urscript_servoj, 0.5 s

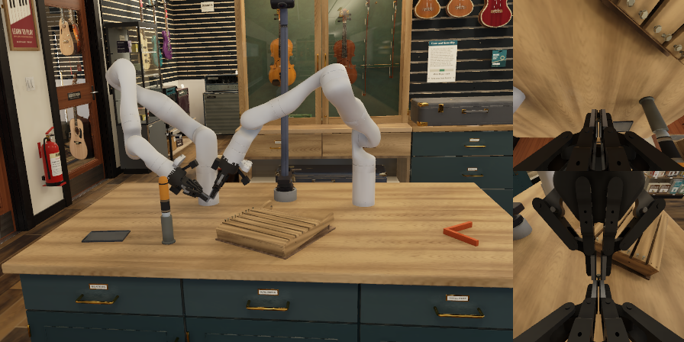R joints -63 49 -42 126 -23 43 137, 340 -276 117, -1 79 -61, 100 1 0, 2. L joints 22 56 -63 93 61 36 167, 339 -233 133, 0 -50 -86, 100 1 -1, 6. Camera 2002 176 633, -96 -14 -24, -14 99 -4
servoj([-1.1054, 0.8486, -0.7259, 2.2021, -0.4048, 0.7461, 2.3945]) # right
rq_move(250) # right
servoj([0.3851, 0.9859, -1.0926, 1.6148, 1.0672, 0.6319, 2.9092]) # left
rq_move(237) # left

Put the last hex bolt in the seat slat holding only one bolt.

servoj([-1.1108, 0.8482, -0.7277, 2.2080, -0.4100, 0.7387, 2.3959]) # right
rq_move(213) # right
rq_move(245) # left
